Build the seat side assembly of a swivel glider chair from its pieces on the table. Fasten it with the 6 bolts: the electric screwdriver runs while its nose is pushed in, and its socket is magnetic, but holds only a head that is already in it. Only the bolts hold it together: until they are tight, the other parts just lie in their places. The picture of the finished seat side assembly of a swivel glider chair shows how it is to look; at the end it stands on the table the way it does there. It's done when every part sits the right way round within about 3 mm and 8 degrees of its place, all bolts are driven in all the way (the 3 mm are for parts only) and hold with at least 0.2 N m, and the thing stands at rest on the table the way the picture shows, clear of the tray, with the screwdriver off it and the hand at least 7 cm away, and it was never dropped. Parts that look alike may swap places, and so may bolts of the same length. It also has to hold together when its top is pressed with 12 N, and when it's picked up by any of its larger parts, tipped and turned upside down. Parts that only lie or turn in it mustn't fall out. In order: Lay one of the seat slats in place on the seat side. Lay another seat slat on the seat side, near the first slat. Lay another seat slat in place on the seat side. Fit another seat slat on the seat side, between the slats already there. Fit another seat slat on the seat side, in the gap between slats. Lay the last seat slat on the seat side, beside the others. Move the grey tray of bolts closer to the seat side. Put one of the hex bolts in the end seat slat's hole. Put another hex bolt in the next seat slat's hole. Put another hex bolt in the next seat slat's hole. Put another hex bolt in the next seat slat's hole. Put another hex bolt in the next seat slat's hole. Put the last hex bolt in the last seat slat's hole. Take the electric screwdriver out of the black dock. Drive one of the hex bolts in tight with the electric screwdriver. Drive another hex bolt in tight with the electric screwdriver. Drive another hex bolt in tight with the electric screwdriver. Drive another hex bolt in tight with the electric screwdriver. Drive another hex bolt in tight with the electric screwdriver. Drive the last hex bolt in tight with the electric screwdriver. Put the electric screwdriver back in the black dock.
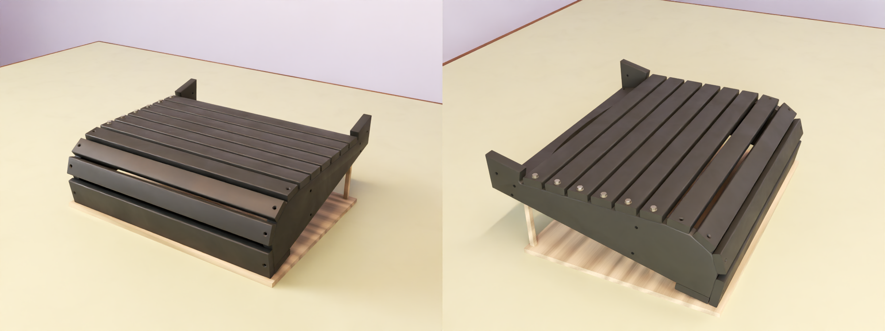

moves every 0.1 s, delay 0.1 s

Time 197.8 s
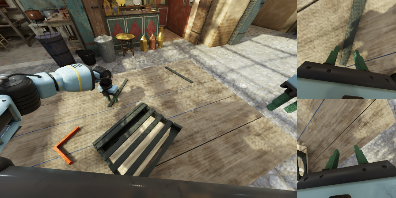C549 R618573301500600500599500484046e645547235 L440632362500600501597500475046e406551298 E504549

L500504500
L500504500
L500503500
L500500500
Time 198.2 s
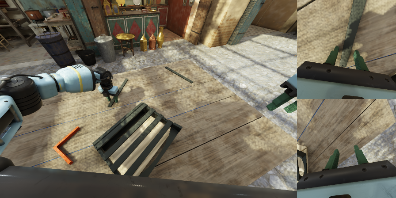C549 R618573301500600500599500484046e645547235 L440634362500600501597500475046e406552298 E504549

hold
hold
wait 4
L500500500500500500490
L500498500
